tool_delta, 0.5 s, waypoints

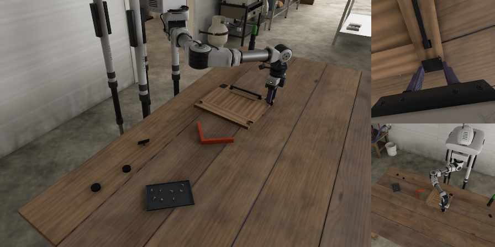R 418 632 1050, 0 100 0, 62 0 78, 46. Base. Camera 672, 0 60 80, 100 0 0

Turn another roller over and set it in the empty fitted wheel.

R500500507500500500495 B500500500
